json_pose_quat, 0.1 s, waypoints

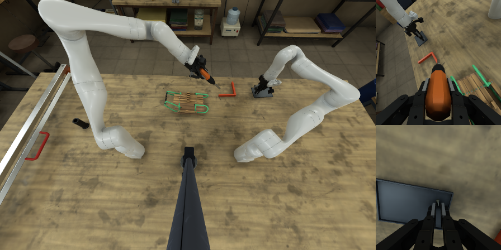R 540 -511 33, 0 0 -100, -27 96 0, 9. L 479 -70 252, 2 -69 -73, -84 39 -38, 33. Camera -101 2 803, 41 1 -91, 3 -100 0
{"right": {"position": [0.540, -0.511, 0.033], "rotation": [0.001, -0.134, 0.991, 0.000], "gripper": 0.009}, "left": {"position": [0.479, -0.070, 0.252], "rotation": [0.170, 0.446, -0.815, 0.329], "gripper": 0.033}}

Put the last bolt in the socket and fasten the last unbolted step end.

{"right": {"position": [0.541, -0.512, 0.027], "rotation": [0.001, -0.126, 0.992, 0.003]}, "left": {"position": [0.479, -0.070, 0.253], "rotation": [0.168, 0.449, -0.816, 0.324], "gripper": 0.023}}
